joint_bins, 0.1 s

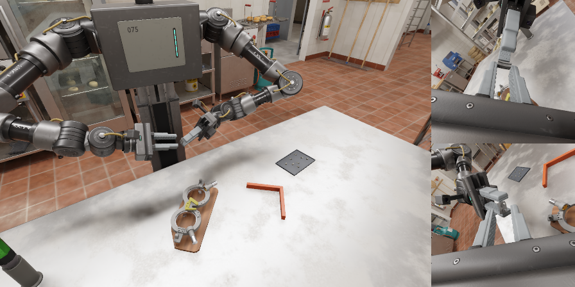R joints 65 46 -101 121 -5 8 -93, 401 -27 208, 1 97 -26, 86 -14 -48, 25. L joints 50 41 -113 129 40 -17 157, 400 15 199, 50 -86 -7, -50 -22 -84, 20. Torso joints 760. Base. Camera 1018 -119 642, -75 29 -59, 38 93 -2

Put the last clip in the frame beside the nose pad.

127 126 128 127 129 126 128 57 128 128 128 128 128 128 128 32 128 128 128 128
